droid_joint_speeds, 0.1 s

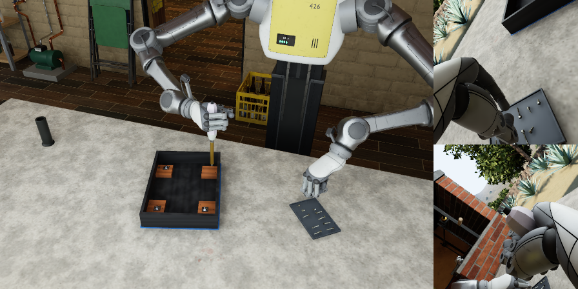R joints 35 63 -62 112 29 22 120, 568 -107 299, -24 97 3, 97 24 3, 0, tips 23 65 114, 22 44 70, 6 43 69, -11 39 64. L joints 44 56 -74 117 27 -48 41, 586 156 70, 10 8 -99, -72 69 -2, 0, tips 18 -39 122, 19 -62 124, 7 -48 80, -11 -43 71. Torso joints 754. Base. Camera 1455 126 863, -77 -25 -59, -32 95 0

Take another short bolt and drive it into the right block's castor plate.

[-0.61, 0.20, 0.50, 0.03, 0.15, 0.04, -0.26, 1.00, 0.000, 0.000, 0.000, 0.000, 0.000, 0.000, 0.000, 0.000, 0.000, 0.000, 0.000, 0.000, -0.08, 0.02, -0.07, -0.35, 0.34, 0.51, 0.10, 0.98, 0.000, 0.000, 0.000, 0.000, 0.000, 0.000, 0.000, 0.000, 0.000, 0.000, 0.000, 0.000, 0.008, 0.000, 0.000, 0.00]
